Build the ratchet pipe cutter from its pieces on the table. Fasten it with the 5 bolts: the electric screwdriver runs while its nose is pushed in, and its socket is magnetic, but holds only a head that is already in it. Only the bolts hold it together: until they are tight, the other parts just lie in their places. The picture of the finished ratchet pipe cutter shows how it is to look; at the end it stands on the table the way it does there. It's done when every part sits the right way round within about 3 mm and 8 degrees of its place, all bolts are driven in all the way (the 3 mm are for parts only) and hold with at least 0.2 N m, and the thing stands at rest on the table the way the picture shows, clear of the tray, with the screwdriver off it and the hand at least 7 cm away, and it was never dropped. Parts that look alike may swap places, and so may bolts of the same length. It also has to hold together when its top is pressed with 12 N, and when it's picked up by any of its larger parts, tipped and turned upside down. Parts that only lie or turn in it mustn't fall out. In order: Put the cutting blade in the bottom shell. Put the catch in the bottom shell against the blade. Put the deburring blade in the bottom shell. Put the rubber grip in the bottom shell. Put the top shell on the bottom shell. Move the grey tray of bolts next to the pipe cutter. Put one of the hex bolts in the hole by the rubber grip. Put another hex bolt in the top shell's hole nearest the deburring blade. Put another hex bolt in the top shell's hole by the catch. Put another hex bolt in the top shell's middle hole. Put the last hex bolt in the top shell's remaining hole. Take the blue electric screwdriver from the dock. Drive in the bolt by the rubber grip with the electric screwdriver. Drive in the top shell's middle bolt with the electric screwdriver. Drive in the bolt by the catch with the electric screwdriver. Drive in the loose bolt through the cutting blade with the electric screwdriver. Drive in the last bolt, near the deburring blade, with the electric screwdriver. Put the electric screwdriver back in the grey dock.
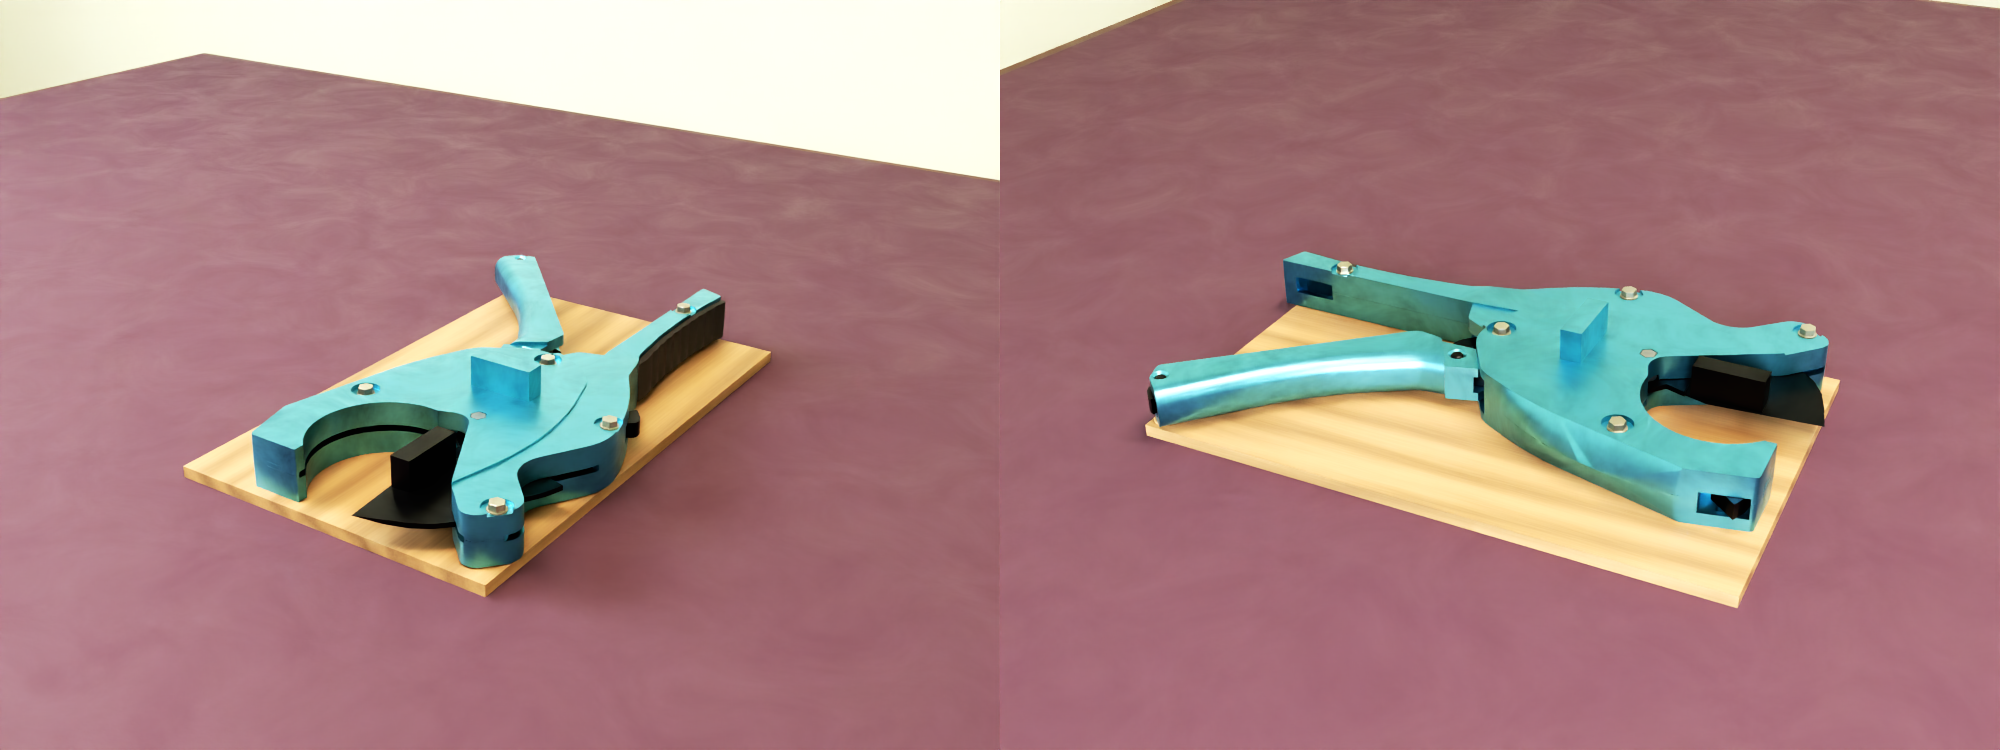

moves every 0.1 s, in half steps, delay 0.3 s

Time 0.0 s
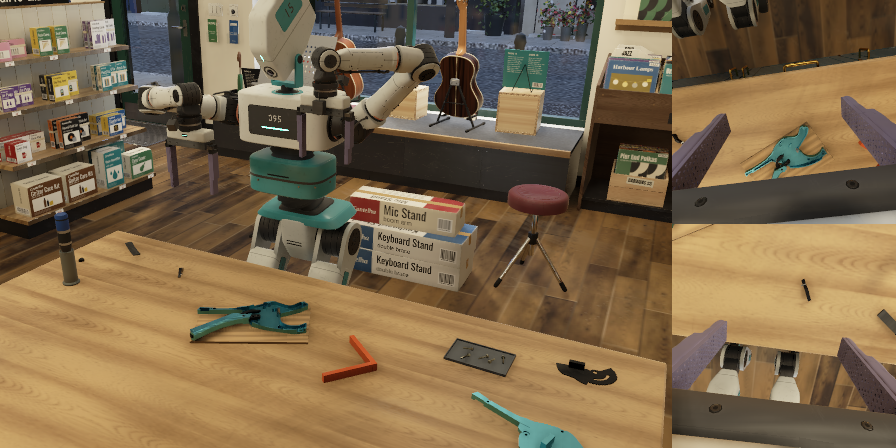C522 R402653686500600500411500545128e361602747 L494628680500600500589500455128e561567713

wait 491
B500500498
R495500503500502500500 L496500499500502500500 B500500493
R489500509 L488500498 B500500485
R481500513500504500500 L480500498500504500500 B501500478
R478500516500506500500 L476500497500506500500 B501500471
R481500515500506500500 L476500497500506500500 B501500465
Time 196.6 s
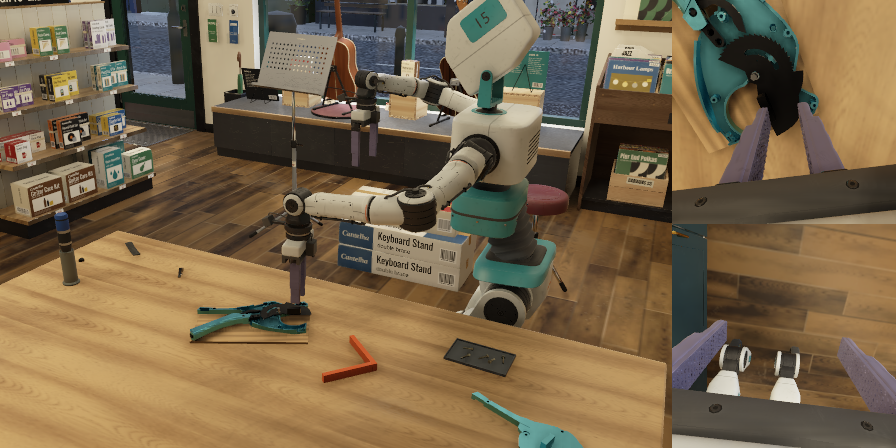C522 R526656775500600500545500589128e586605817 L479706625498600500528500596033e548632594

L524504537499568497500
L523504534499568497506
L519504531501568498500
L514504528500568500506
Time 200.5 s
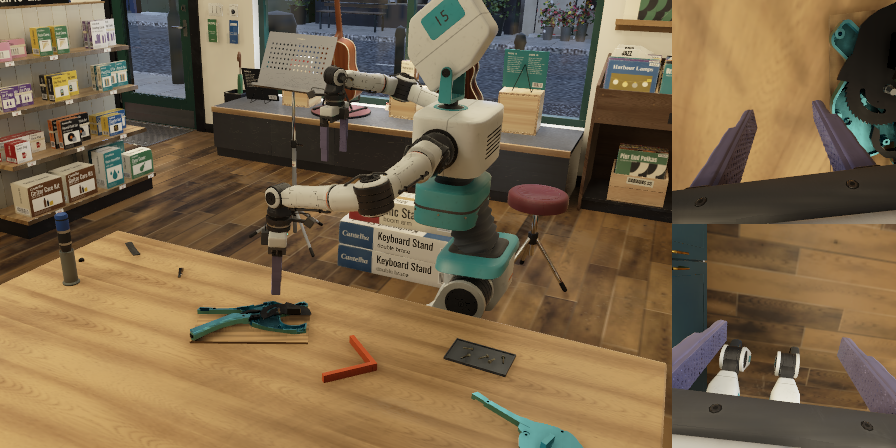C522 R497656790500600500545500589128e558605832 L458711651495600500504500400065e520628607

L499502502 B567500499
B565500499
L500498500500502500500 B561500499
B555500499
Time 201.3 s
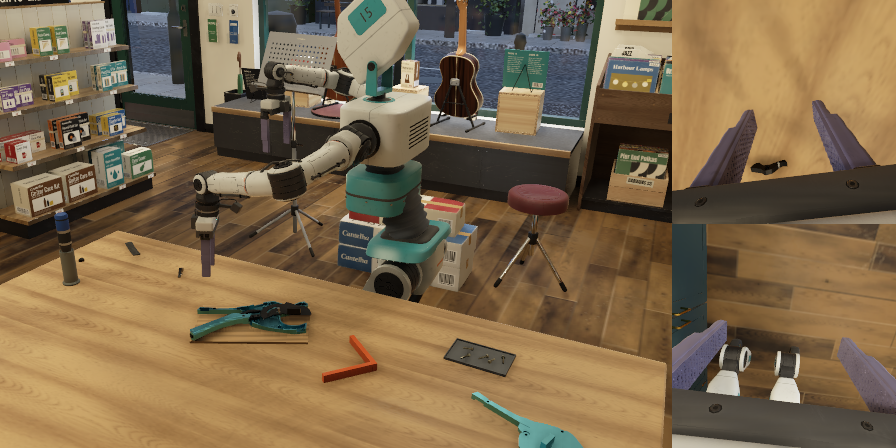C522 R447657816500600500545500589128e507605857 L407712677495600500503500400065e469628633

B515500499
hold
hold
hold
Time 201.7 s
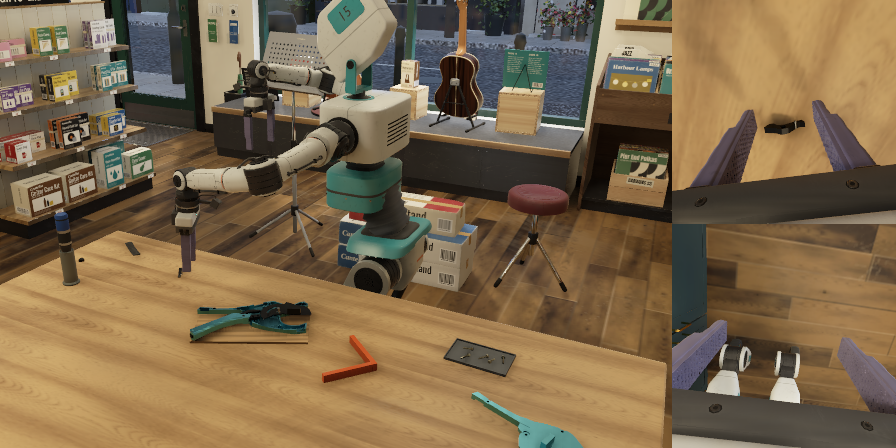C522 R433657823500600500546500589128e494605864 L393712684495600500503500400065e455628640

hold
hold
hold
hold
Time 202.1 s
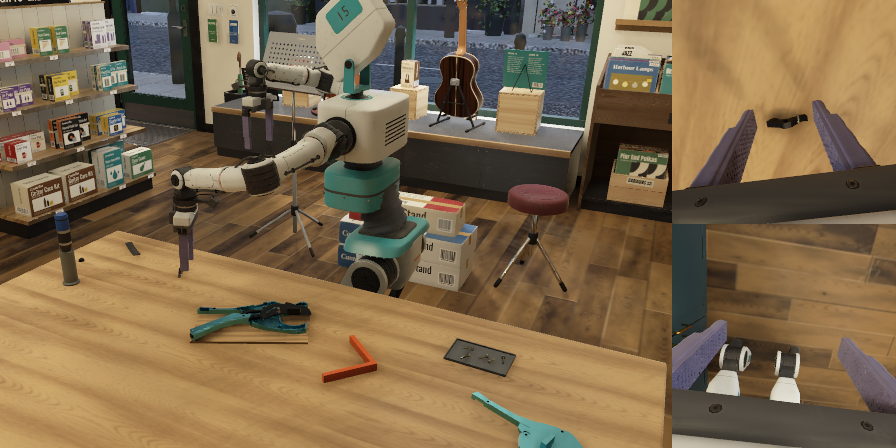C522 R432656823500600500546500589128e493605864 L392711685495600500503500400065e454628640

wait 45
L496500499
L492502499500500500503
L490508499500500500503
L490516497500500500503
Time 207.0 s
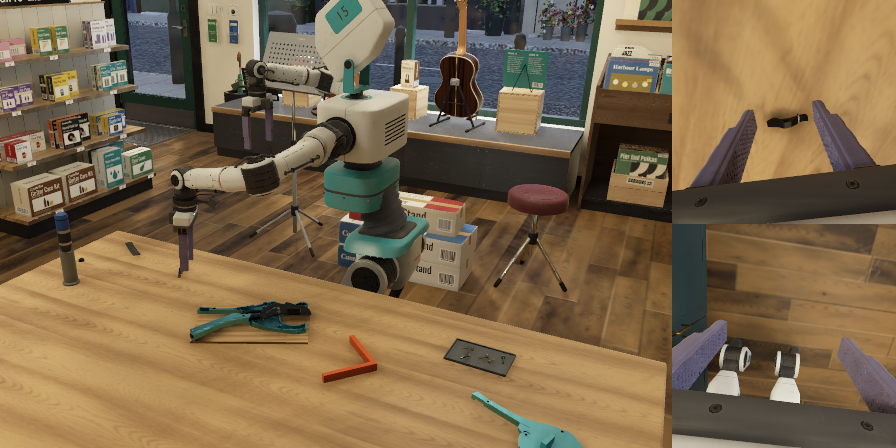C522 R432656823500600500546500589128e493605865 L392712685495600500503500400065e454628640

L492522498500500500496
L492526499
L494522500
L497516501
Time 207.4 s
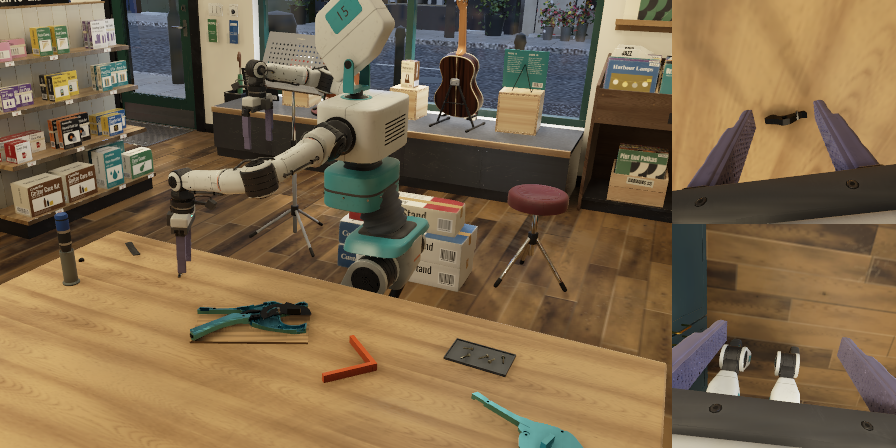C522 R432656823500600500546500589128e493605865 L390713684495600500503500400068e453630641

L500510500
L500506500
hold
hold
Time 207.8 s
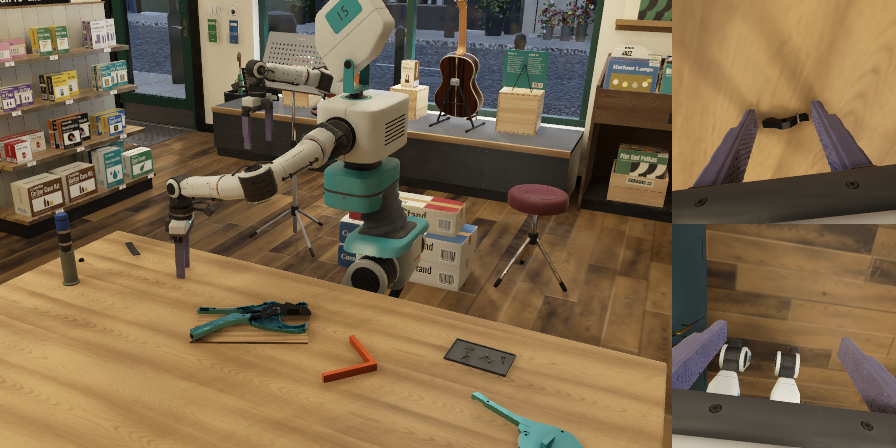C522 R432656823500600500546500589128e493605865 L389718684495600500503500400062e452634642

L500500500
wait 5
L500496500
hold
hold
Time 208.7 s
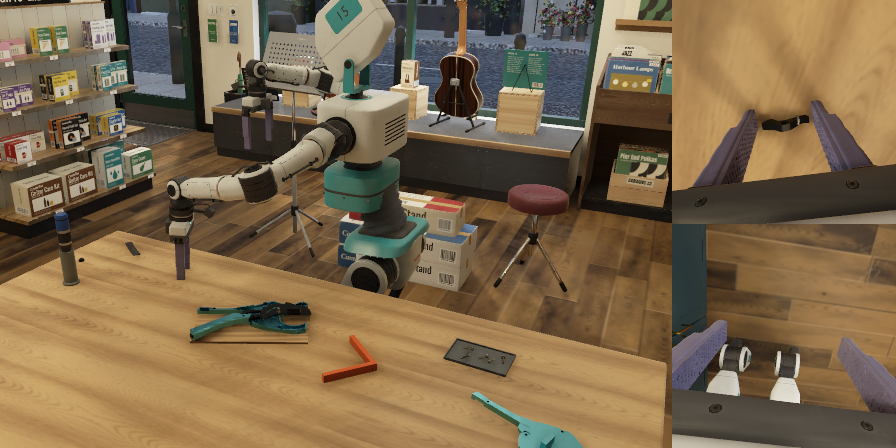C522 R432656823500600500546500589128e493605865 L389719684495600500503500400062e452634642

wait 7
L498502499
hold
L500500500
hold
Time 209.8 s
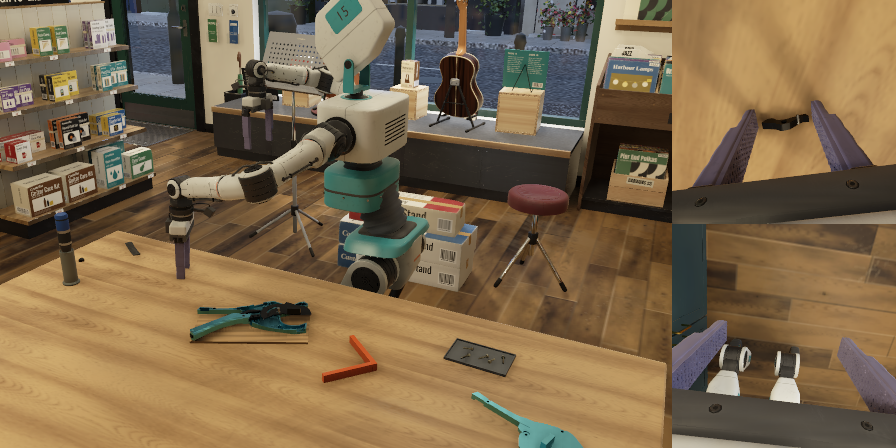C522 R432656823500600500546500589128e493605865 L389718684495600500503500400062e452634642

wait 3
L500500500500500500460
L500500500500500500460
L500500500500500500460
hold
hold
L500500500500500500490
L500500500500500500490
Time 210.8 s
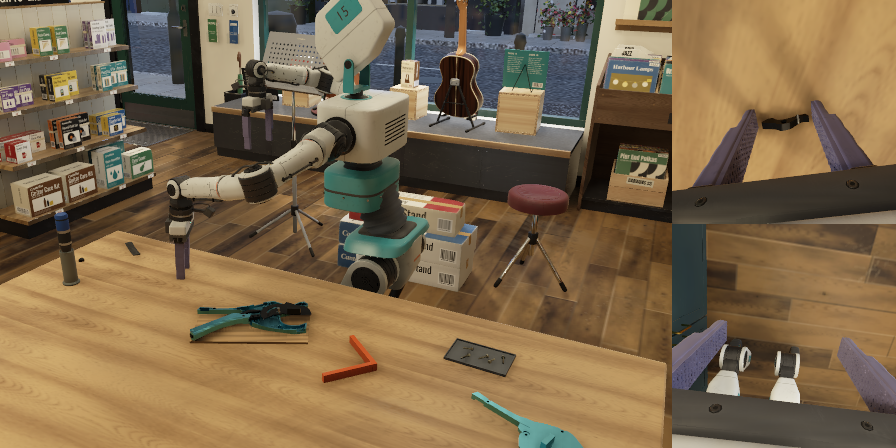C522 R432656823500600500546500589128e493605865 L389718684495600500503500400054e452634642

L500500500500500500490
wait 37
L500498500
L500496500
L500492500500498500500
L500488500501496498500
L500488500501488492500
L500490500500476485500
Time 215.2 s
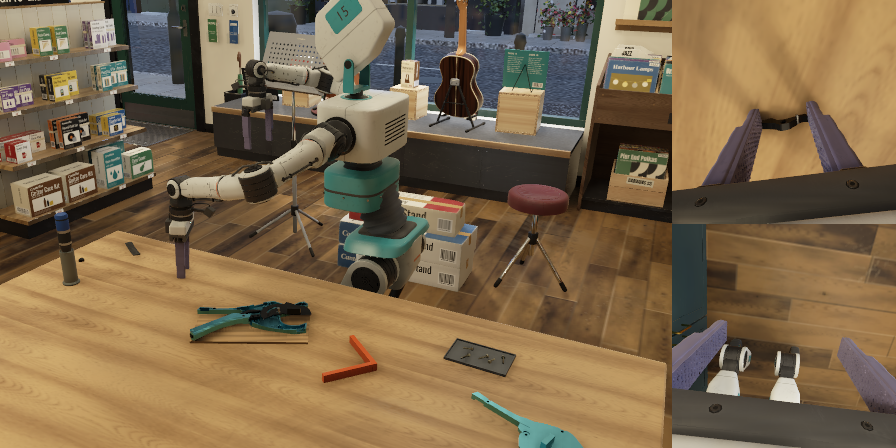C522 R432656823500600500546500589128e493605865 L389718684495600500503500400052e452634642

L499494502502466480500
L499496502506458475500
L499498502509454471500
L499498502511452472500
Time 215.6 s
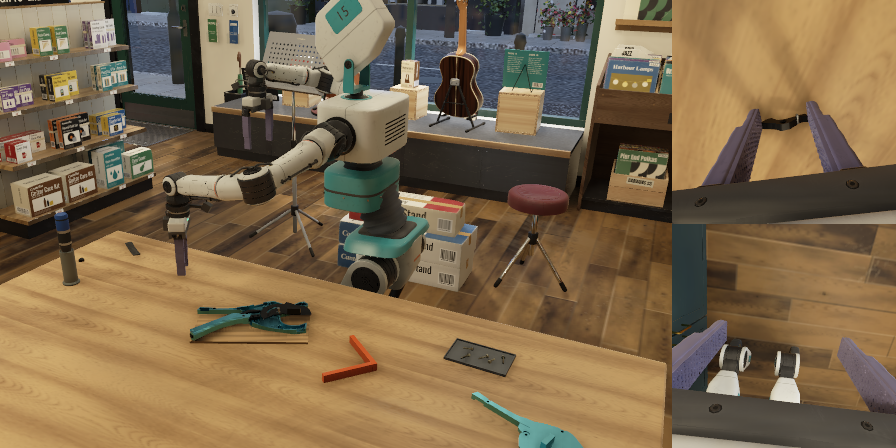C522 R432656823500600500546500589128e493605865 L389716684501600500513500401052e451636644

L499498502512452475500
L497498501514452475500
L497500501518452476500
L497500501519452479500
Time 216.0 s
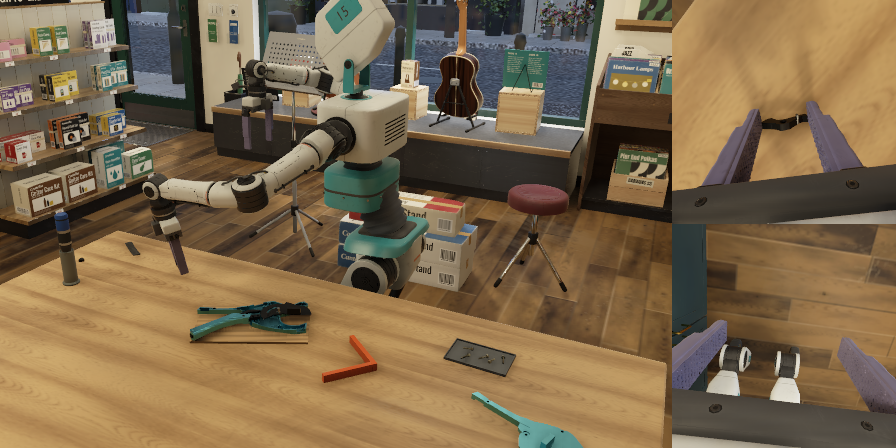C522 R432656823500600500546500589128e493605865 L389715685520597511545501411052e445644650

L498498499521452481500
L498498499524452483500
L498498499526452485500
L497498501527452488500
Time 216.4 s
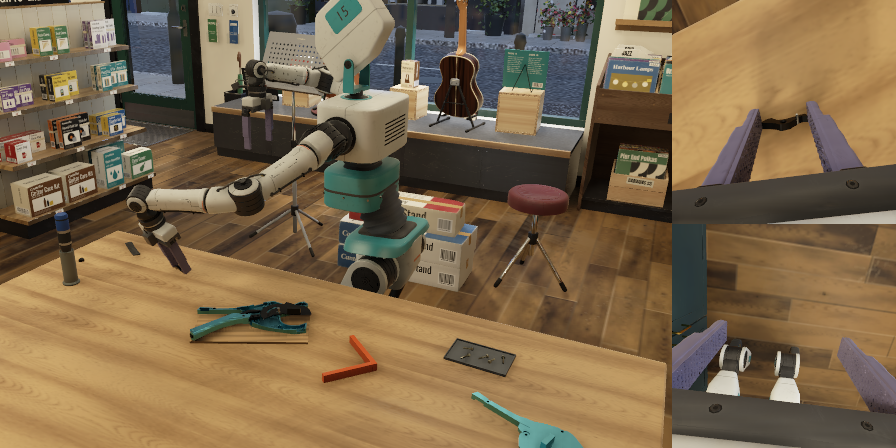C522 R432656823500600500546500589128e493605865 L388715685529590532574500433052e443647654

L497496501528452490500
L497496501528450492500
L499498502529452495500
L497496501528456498500
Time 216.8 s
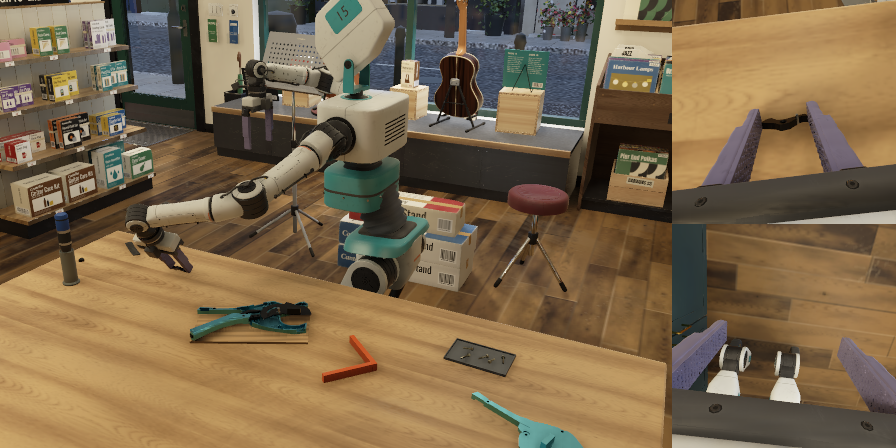C522 R432656823500600500546500589128e493605865 L388714685522578558593500464052e446648651

L497496501525460500500
L499498502525462502500
L501500503524464503500
L501502503523462505500e569528480
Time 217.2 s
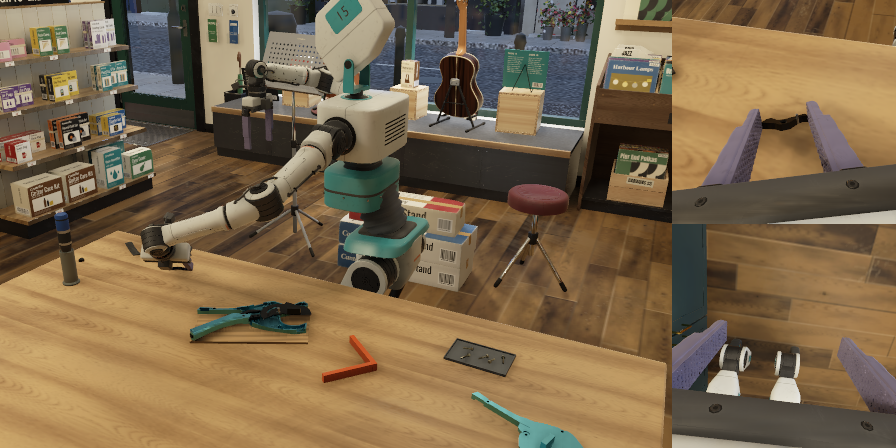C522 R432656823500600500546500589128e493605865 L387713686500563578600500500052e457646643

L500504500525458506500
L499504496523460507500
L499504497518468508500
L500508500513478506500
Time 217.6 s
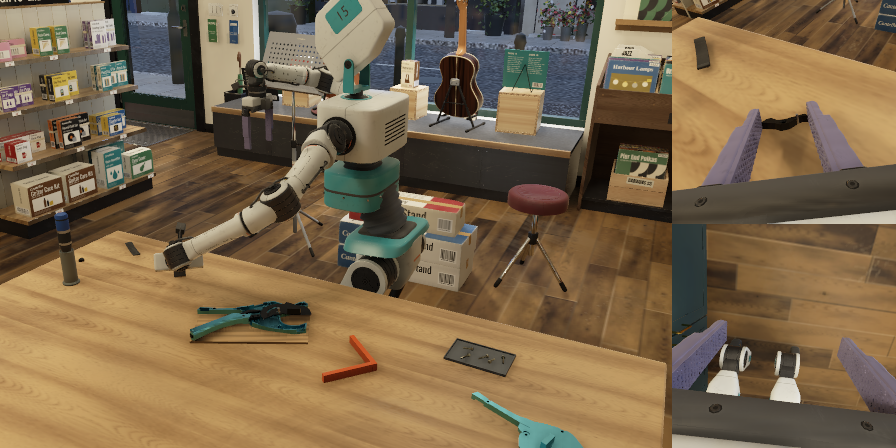C522 R432656823500600500546500589128e493605865 L387713686476548584596500528052e469646637

L499512502507488504500
L499510502
L499506502
hold
